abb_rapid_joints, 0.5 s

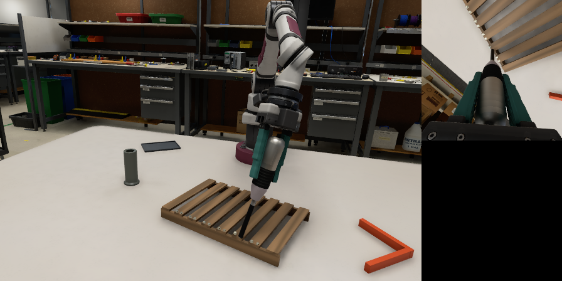R joints -14 40 76 -30 56 -29, 546 83 175, 32 -13 -94, -55 78 -30, 36. Camera 1126 136 428, -91 -27 -31, -29 96 3
MoveAbsJ [-13.7,40.1,76.2,-30.5,55.7,-28.6], vmax, fine, tool0;
g_MoveTo 35.8;

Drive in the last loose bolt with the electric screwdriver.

MoveAbsJ [-12.0,40.4,72.0,-27.5,61.5,-34.8], vmax, fine, tool0;
g_MoveTo 0.0;
